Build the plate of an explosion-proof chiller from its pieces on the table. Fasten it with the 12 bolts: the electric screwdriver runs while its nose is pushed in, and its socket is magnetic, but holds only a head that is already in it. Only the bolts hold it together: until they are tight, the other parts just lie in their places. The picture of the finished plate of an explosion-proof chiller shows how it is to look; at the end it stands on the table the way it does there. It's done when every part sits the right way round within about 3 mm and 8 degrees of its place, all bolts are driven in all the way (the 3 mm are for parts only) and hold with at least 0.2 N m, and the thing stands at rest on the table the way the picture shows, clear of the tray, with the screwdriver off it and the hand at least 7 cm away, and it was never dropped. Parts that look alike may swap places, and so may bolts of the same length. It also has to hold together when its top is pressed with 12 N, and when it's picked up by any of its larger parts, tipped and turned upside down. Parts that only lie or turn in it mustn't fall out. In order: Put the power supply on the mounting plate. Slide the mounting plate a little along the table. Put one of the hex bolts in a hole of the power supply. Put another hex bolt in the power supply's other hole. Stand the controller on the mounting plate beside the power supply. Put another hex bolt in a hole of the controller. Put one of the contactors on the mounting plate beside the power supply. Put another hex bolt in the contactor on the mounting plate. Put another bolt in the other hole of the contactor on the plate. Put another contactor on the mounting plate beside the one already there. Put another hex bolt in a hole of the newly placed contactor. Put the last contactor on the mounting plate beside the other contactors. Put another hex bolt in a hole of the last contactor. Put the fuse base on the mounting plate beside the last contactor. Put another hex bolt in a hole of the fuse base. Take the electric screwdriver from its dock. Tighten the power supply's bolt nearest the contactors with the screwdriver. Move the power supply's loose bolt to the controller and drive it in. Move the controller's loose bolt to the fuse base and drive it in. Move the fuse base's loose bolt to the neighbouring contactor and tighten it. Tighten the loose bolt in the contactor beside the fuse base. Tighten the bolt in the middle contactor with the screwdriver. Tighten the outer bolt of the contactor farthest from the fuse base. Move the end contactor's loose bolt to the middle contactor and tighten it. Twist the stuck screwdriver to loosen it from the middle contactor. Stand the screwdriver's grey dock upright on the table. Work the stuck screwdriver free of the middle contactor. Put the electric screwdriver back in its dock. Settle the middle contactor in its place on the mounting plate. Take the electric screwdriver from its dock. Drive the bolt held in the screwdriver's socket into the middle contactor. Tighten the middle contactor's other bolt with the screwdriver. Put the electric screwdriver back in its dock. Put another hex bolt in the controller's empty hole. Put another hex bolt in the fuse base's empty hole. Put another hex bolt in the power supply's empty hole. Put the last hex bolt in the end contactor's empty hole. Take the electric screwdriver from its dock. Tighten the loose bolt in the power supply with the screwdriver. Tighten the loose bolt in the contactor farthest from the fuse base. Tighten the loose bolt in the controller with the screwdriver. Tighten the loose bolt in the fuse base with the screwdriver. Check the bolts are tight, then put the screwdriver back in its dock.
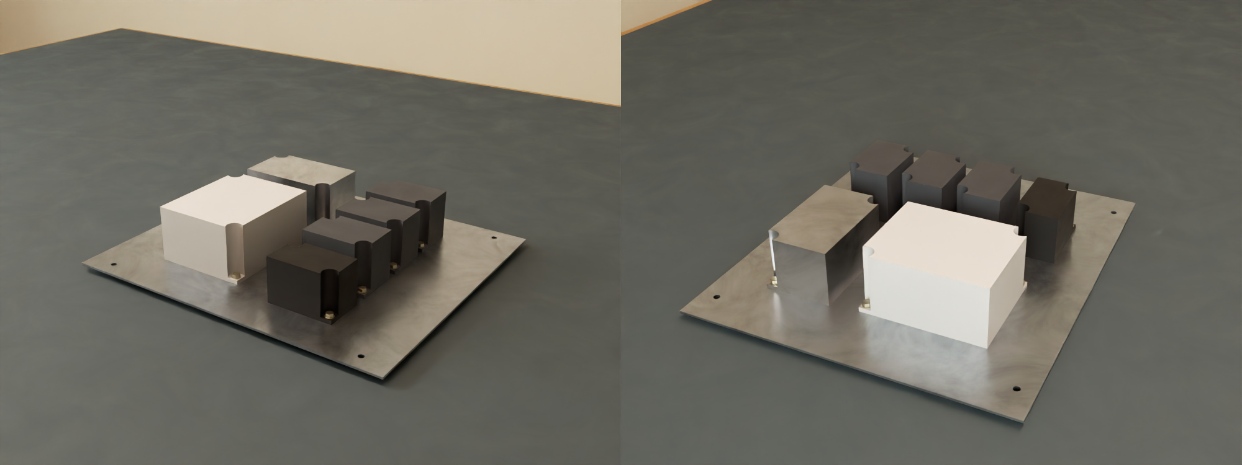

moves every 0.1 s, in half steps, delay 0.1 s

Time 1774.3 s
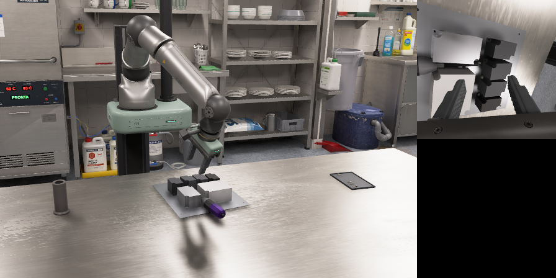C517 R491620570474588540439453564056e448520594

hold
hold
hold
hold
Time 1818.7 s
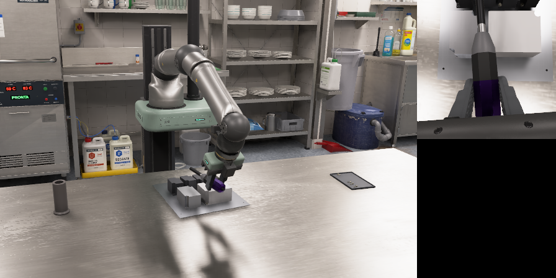C517 R507627546481591536586498551031e483532600

R477448538485508492500
R472448534485510492500
R467452526484512493500
R455456515484516493500
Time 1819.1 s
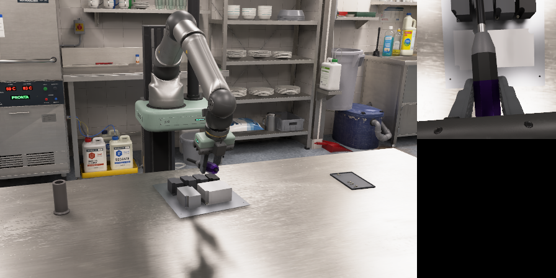C517 R503618553488596526589499546031e477513606

R441460505486520493500
R432462497485524494500
R427464491485526497500
R423468492486526496500
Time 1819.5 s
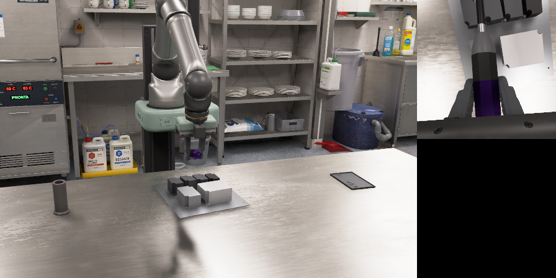C517 R490609554496599514595499532031e467498615

R420470492486526496500e452464530
R420472492485524497500
R423476492484524500500
R421484493487524500500
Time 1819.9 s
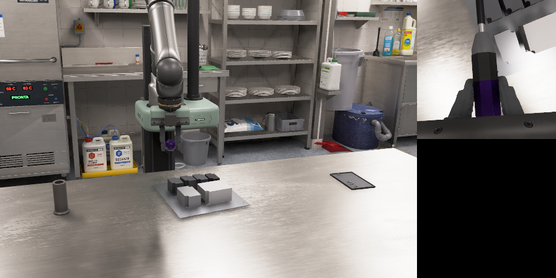C517 R473602552501600502599499513031e458490622

R417490494487522500500
R415494496487522500500
R418496499487522500500
R418500499488520502500
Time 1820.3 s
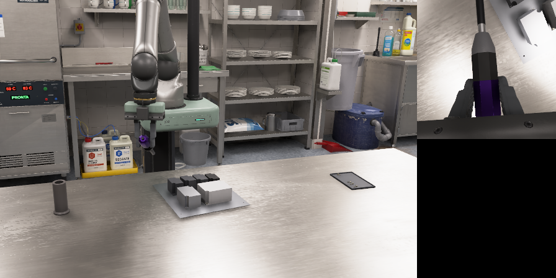C517 R454600550500600491600500495031e452486627

R414500494487520503500
R414498494487522503500
R412496495488522505500
R419496497490520503500
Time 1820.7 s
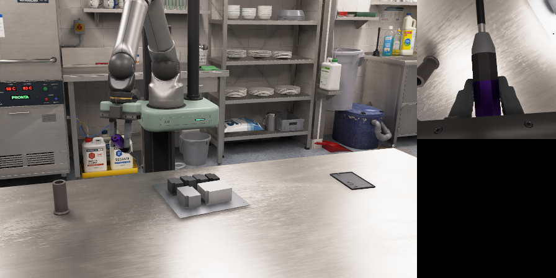C517 R435600549496598481598500479031e446485629

R431496498491516502500
R448496500494512502500
R467496499497508503500
R484498500497504503500
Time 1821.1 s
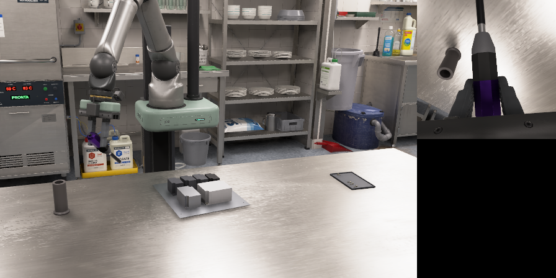C517 R419599549491597476594500467031e441485630

hold
hold
hold
hold
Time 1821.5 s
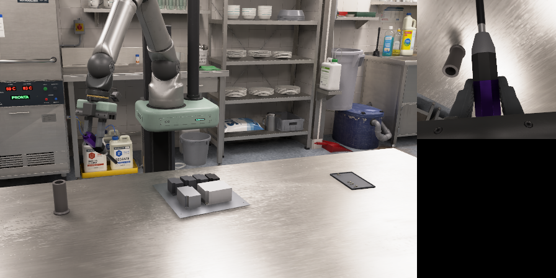C517 R417599549490596474594501465031e441485630

R500498500
hold
hold
hold
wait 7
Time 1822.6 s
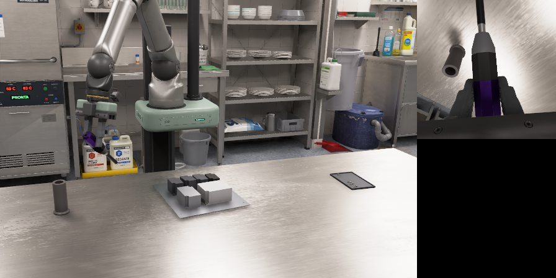C517 R417599548490596474594501465031e441485630

hold
hold
hold
hold
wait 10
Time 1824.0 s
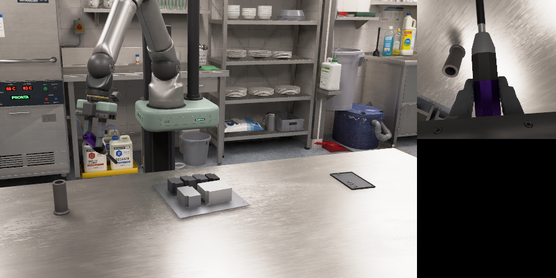C517 R417599548490596474594501465031e441485630

hold
hold
hold
hold
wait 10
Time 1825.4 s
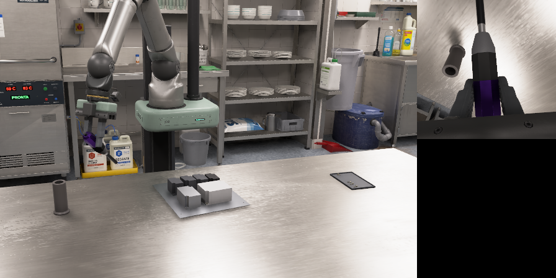C517 R417599548490596474594501465031e441485630

hold
hold
hold
hold
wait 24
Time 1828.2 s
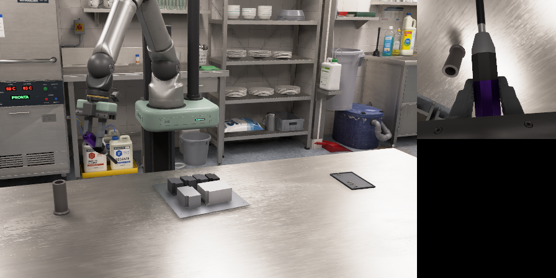C517 R417599548490596474594501465031e441485630

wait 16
R500498500
R493494498496502501500
R485490494487502503500
R469482492477500509500
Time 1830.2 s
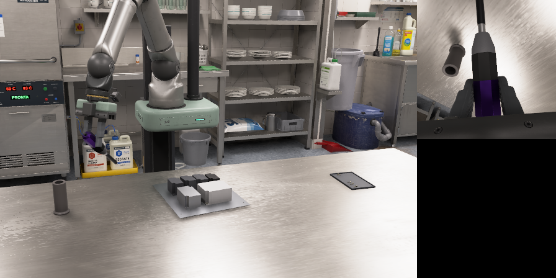C517 R417599548489596473593500465031e441484630

R458474488468500514500
R450468484460502515500
R445466484457504518500
R442462487456504519500
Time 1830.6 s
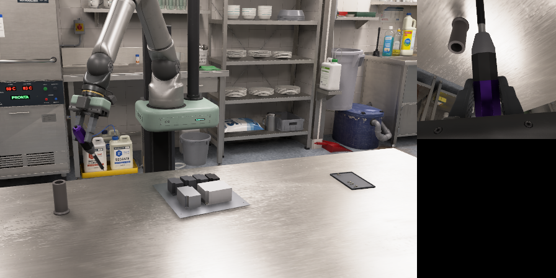C517 R408594546481585451593500464031e440481635

R443462488454502520500
R445464491459502519500
R454468492463502515500
R465474493472502513500
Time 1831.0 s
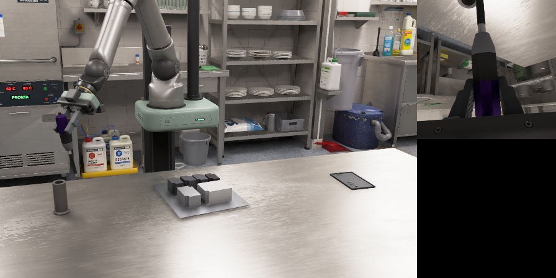C517 R396586543469560427592501462031e438480637

R476482497482500510500
R490490498491500505500
hold
hold
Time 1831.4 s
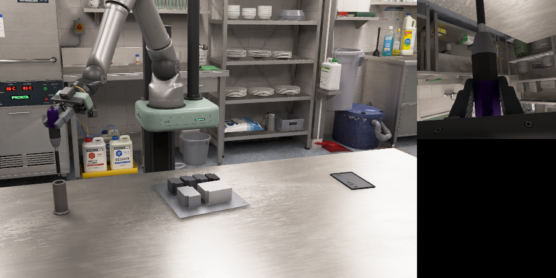C517 R390582542464546419592502461031e436482636

hold
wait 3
R498502501
R498506501
R500510500
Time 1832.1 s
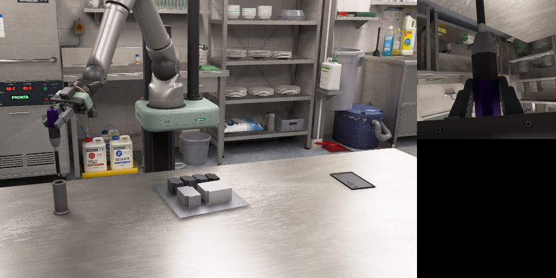C517 R390582542464546419592502461031e436482636

R501514502
R501516502
R500518500
R497520500
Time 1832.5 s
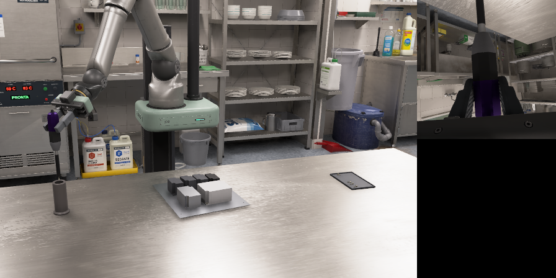C517 R390585542464546419592502461031e435484634

R497520500
R500518500
R500516500
R500518500
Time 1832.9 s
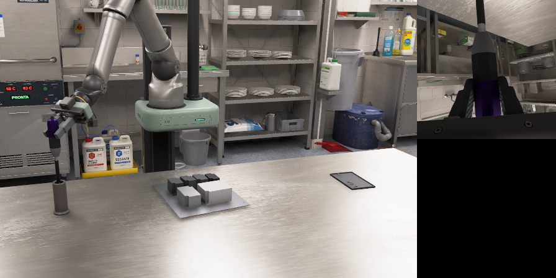C517 R390590542464546419592502461031e434486631

R501518502
R501518502
R500522503
R500524500
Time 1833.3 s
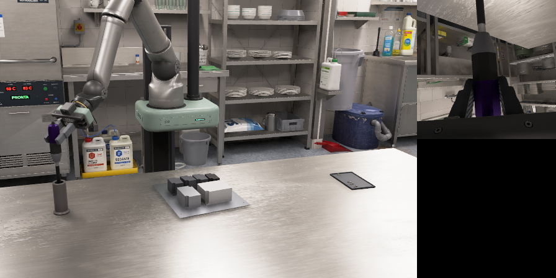C517 R390594542464546419592502461031e433489628

R500524500
R501526502
R501520502
R500514500
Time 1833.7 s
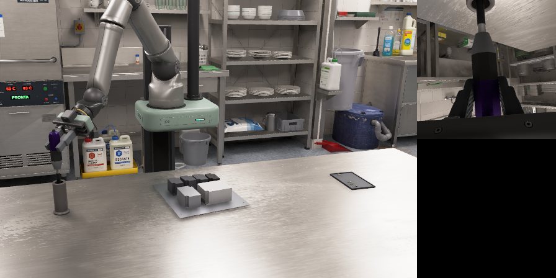C517 R390601542464546419592502461031e431493624

R500508500
hold
hold
hold
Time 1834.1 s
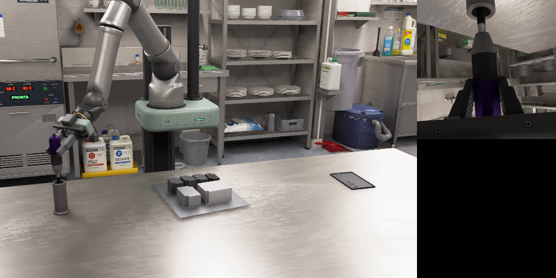C517 R390603542464546419592502461031e431494623

hold
hold
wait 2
R500502500
R500506500
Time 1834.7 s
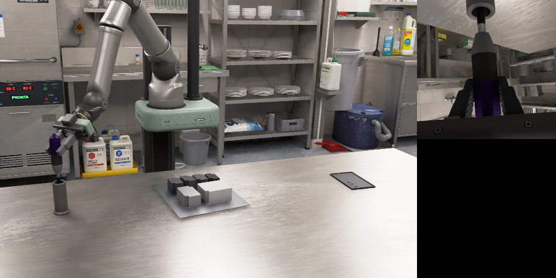C517 R390603542464546419592502461031e431494623

R500510500
R500514500
R500518500
R500518500
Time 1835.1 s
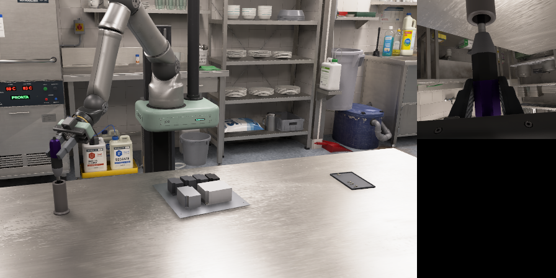C517 R390606542464546419592502461031e430496622

R500516500
R500514500
R501510502
R500506503
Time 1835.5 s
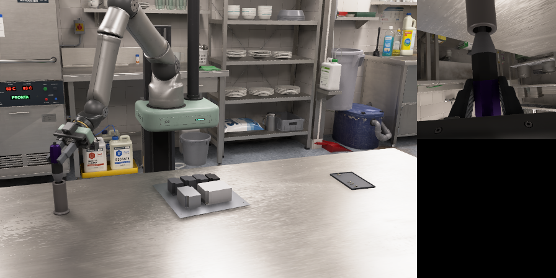C517 R390609542464546419592502461031e429499619

hold
hold
R500498500
hold
hold
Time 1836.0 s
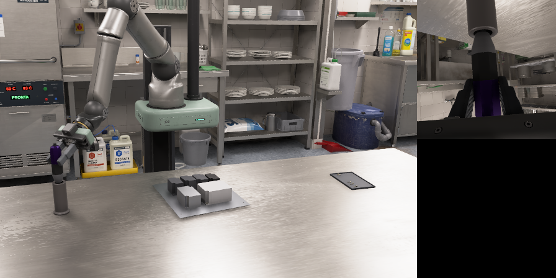C517 R390610542464546419592502461031e429500619

hold
hold
hold
hold
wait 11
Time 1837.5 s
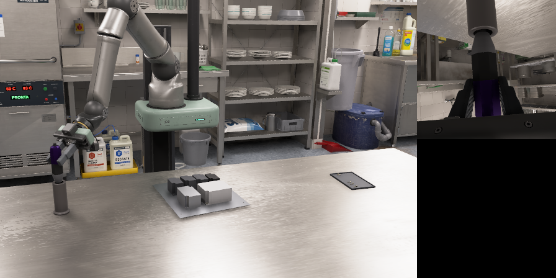C517 R390610542464546419592502461031e429500619

hold
hold
hold
hold
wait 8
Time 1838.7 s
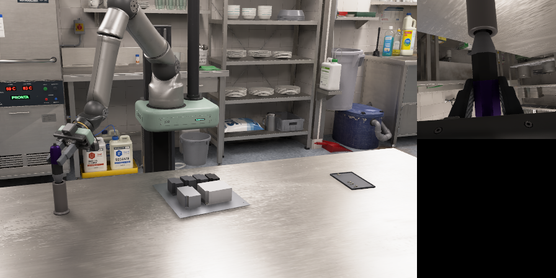C517 R390610542464546419592502461031e429500619

hold
hold
hold
hold
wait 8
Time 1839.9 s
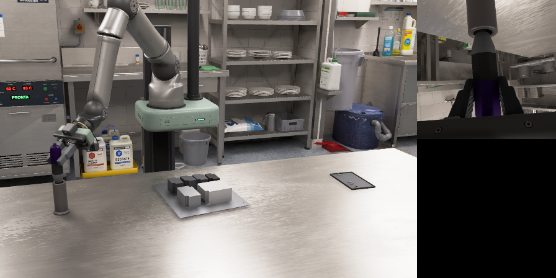C517 R390610542464546419592502461031e429500619

hold
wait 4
R500500500
R500502500
R500504500
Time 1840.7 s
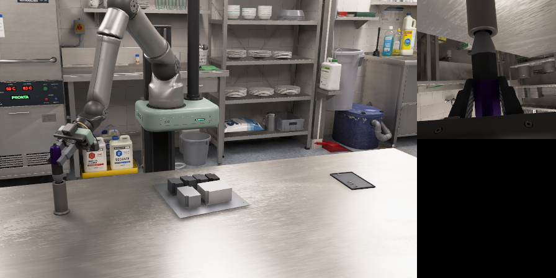C517 R390610542464546419592502461031e429500619

R501504502
R501502502
R501502502
hold
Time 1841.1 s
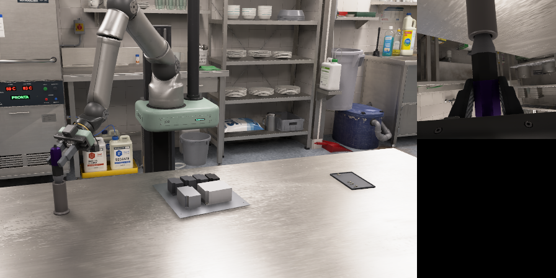C517 R390611542464546419592502461031e429500618

R500500500
hold
hold
hold
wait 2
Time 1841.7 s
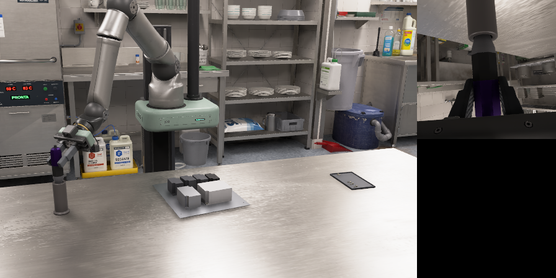C517 R390611542464546419592502461031e429501618

hold
R500500500
hold
R500502500
hold
R502504499
hold
hold
R500504500
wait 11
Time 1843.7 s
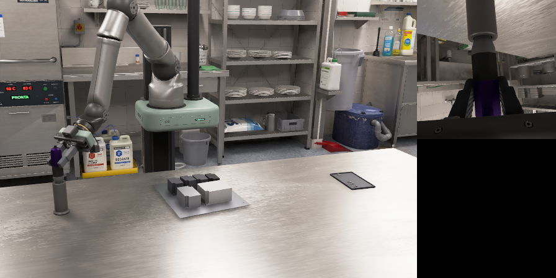C517 R390612542464546419592502461031e429501618

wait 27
R500502500
hold
R500504500500500500515
R500504500500500500504
hold
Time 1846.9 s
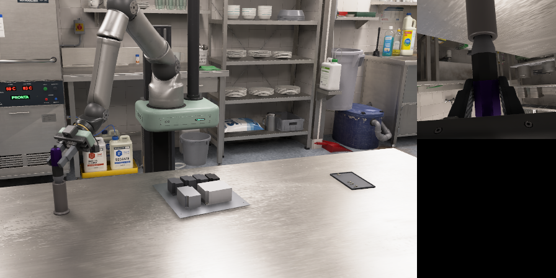C517 R390612542464546419592502461046e429501618

hold
R500500500500500500504
hold
hold
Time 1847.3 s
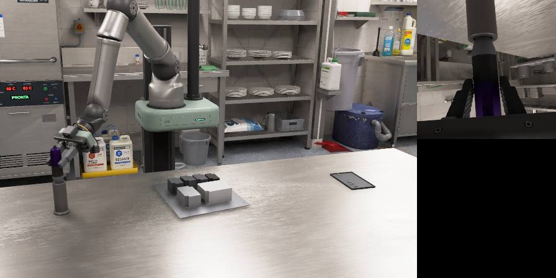C517 R390612542464546418592502461037e429501618

hold
hold
hold
R500500500500500500513
hold
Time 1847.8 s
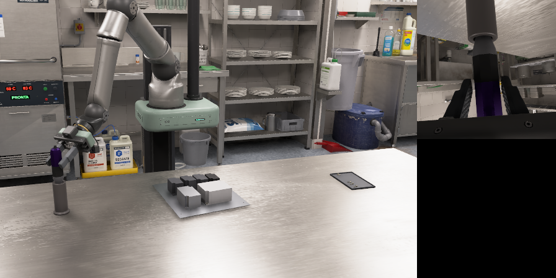C517 R390612542464546418592502461039e429501618

hold
hold
hold
hold
hold
